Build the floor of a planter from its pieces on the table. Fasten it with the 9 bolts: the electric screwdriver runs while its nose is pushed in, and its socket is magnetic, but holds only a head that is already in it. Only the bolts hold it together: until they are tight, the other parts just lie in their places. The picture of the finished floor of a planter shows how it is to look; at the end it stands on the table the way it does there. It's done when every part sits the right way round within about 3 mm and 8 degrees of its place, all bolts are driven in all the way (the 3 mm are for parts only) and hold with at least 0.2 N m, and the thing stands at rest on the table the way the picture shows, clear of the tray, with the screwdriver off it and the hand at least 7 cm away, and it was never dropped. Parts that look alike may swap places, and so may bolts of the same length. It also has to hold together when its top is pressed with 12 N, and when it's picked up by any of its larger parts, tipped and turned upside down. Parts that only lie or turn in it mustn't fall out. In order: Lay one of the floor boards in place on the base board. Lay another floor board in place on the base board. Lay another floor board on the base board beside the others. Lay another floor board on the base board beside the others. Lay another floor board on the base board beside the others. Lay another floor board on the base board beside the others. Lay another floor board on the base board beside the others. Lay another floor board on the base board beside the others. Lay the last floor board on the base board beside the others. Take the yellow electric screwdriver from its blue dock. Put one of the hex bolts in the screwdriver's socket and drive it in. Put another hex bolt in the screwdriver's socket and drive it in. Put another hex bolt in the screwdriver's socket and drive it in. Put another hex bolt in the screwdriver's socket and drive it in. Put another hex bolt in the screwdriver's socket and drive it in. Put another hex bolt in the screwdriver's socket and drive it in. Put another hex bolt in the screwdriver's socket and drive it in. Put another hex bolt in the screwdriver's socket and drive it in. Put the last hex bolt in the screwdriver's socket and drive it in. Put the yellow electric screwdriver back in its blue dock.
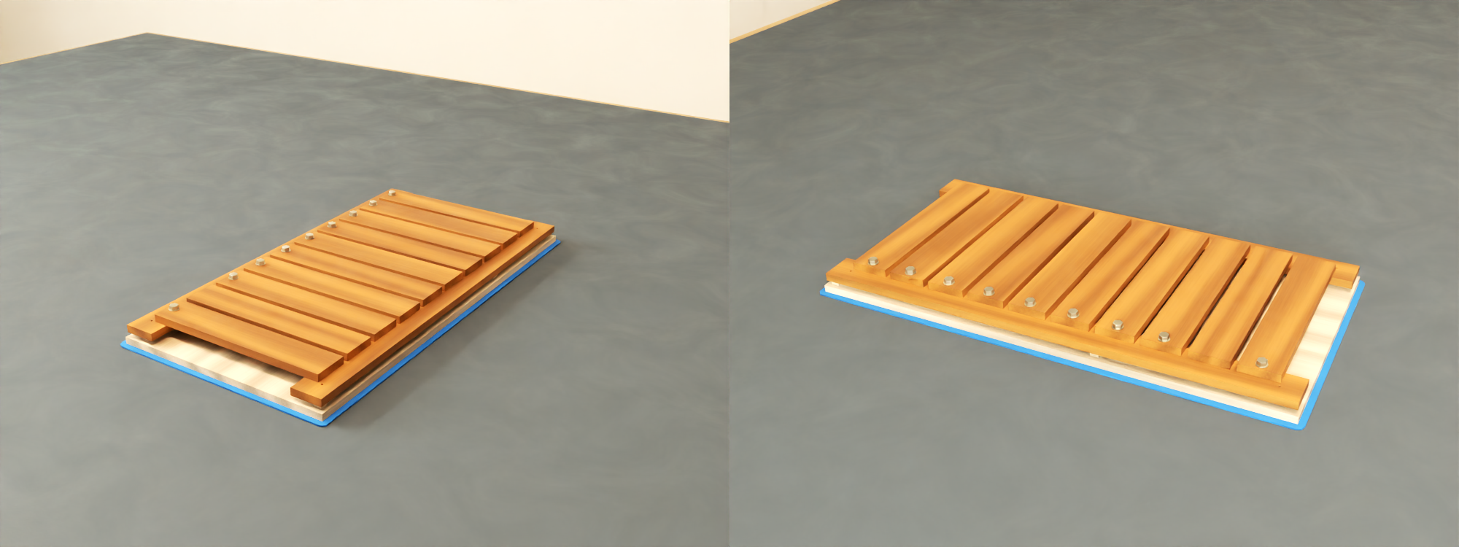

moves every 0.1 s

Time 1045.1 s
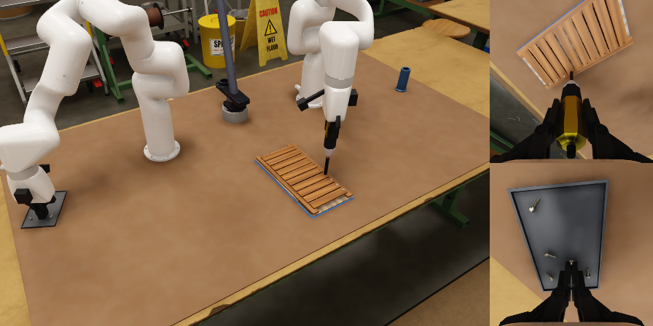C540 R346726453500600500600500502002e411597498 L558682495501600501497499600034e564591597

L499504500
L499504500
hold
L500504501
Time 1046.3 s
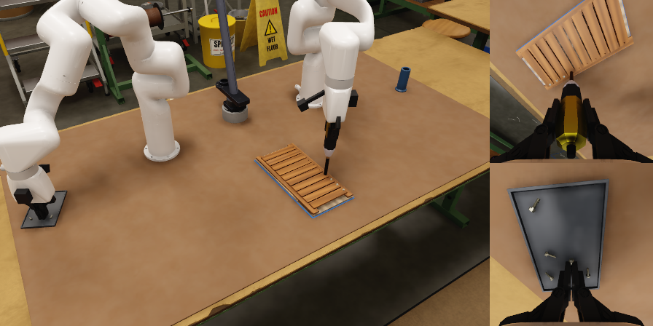C540 R346726453500600500600500502002e411597498 L558682495501600501497499600034e564591597

hold
L499505501
hold
hold
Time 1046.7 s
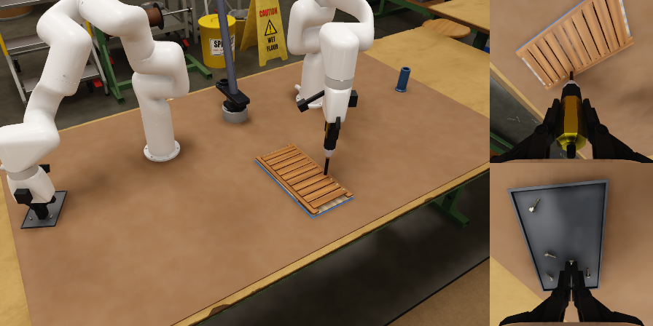C540 R346726453500600500600500502002e411597498 L558682495501600501497499600034e564592597

hold
hold
hold
hold
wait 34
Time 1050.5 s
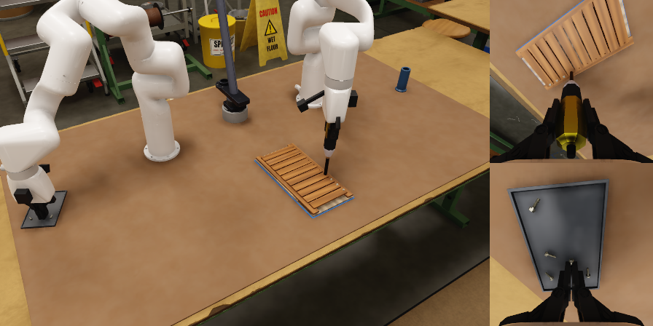C540 R346726453500600500600500502002e411597498 L558682495501600501497499600034e564592597

hold
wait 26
R500495500 L499502501
R500486500 L499498502
R499471500 L500495502
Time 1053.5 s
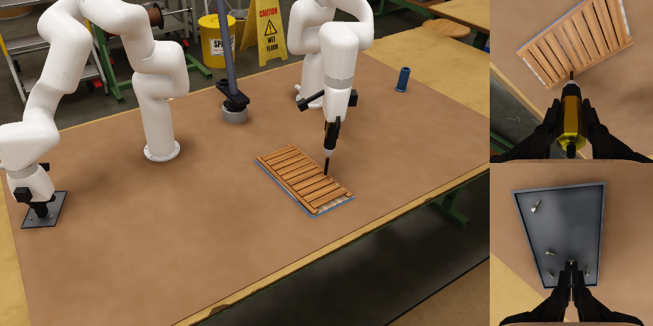C540 R346723453499600500600501502002e412596500 L558682495501600501497499600034e564591597

R500459500500499500500 L500492501
R507454496501491499500 L498479499
R518455491502479499500 L494465497
R532468485503465498500 L480464492
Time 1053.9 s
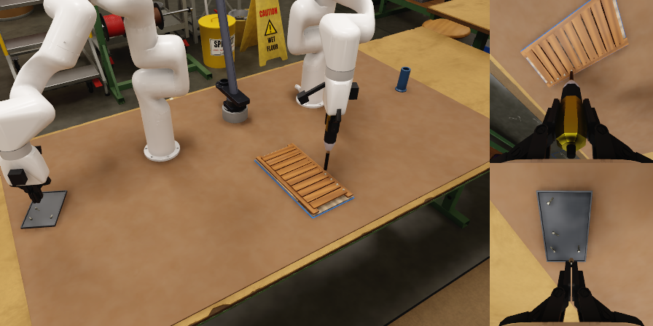C540 R349706452500600501599500516002e413591516 L557674495501600500497500600033e563591599

R541480481503454498500 L463471488
R549495480504448497500 L451482485
R548500479503448497500 L450487484
R548503480503448495500 L449490483
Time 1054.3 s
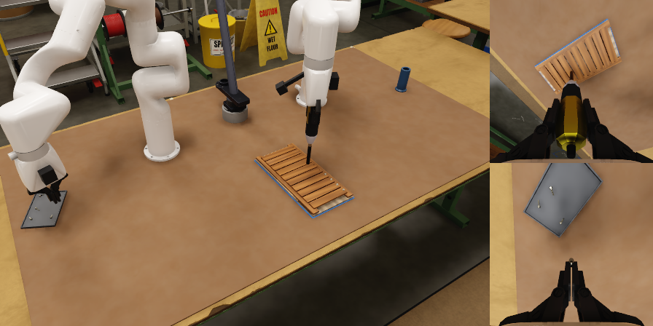C540 R368701444501600505564495577002e414589521 L539666489501600501497499600034e562593592

R545504482502449495500 L446490483
R544504481501448494500 L445491483
R545504481502449493500 L448492484
R547502481501450491500 L453491484500493500500
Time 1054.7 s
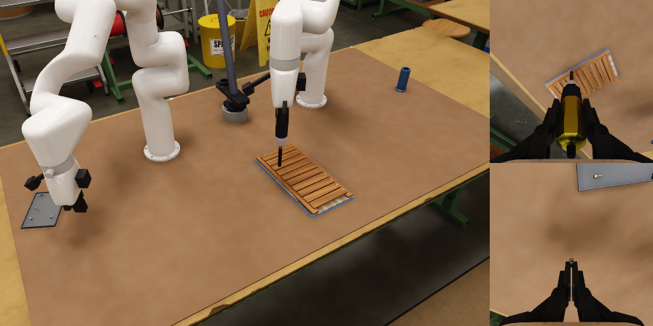C540 R387703436503599510493490599002e417590517 L517662482501600501497499600034e558600579

R547502484500451490500 L459490485499483500500
R547502487499451488500 L471492489499469500500
R547502490500451487500 L485495495499457500500
R546503493500451485500 L495497498499449501500
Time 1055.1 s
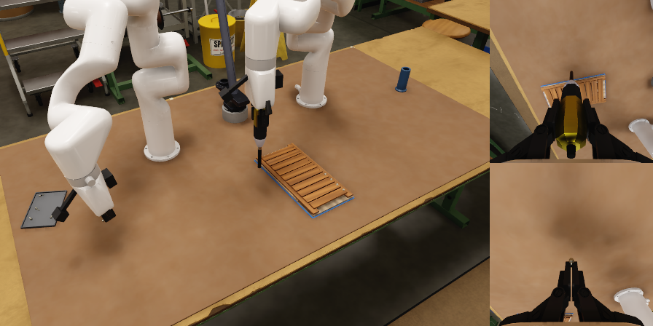C540 R407704430510598516428497569002e421591512 L504660477501600502457499590034e551606571

R546503494500452483500 L499497500499448501500
R543503498501454482500 L500498501500453500500
R543503502501454481500 L499498501500461500500
R542505506502455480500 L500499501500476500500
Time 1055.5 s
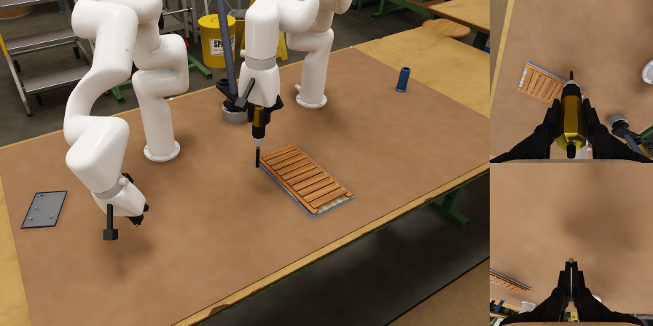C540 R424705429519595526402515515002e425594505 L504659478499600501412499548034e550605573

R542505508503455479500 L501499500500489500500
R543504512504456478500 L500499500
R542502516505457477500
R541502518506458476500
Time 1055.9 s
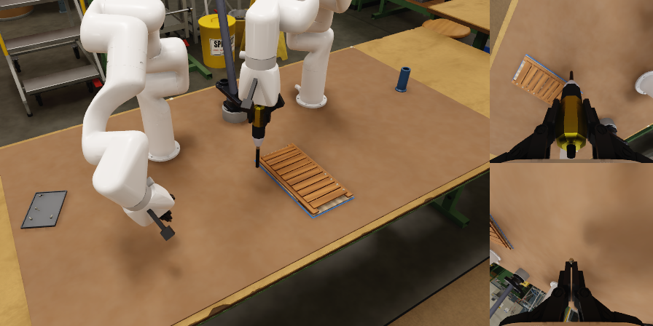C540 R444707434524585547427547451002e428598496 L504659478499600501406499534033e549605573

R539503520507459475500
R539503519507462471500
R539503518506466467500
R538503518506470464500
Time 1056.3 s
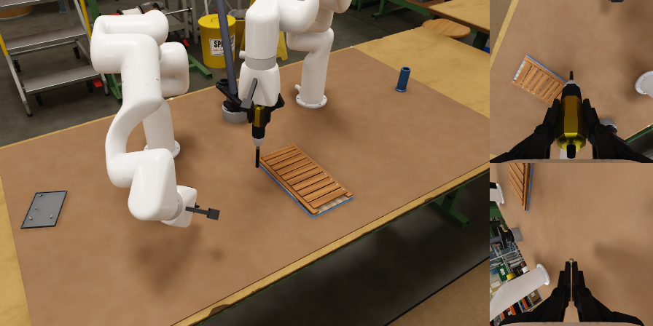C540 R461708443523570568487571431002e431605487 L504659478499600501406499534033e549605573

R538502520505472462500
R538502520505475461500
R539502520504477459500
R540502521504480457500
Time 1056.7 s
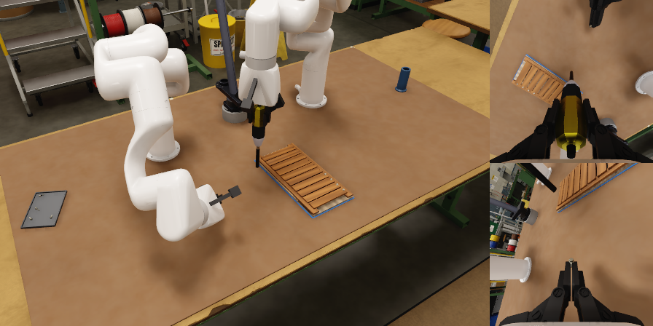C540 R477709451528549582553564444002e432613478 L504659478499600501406499534033e549605573

R540501520504482456500
R538501521503485457500
R537501524502488457500
R530500527502493467500
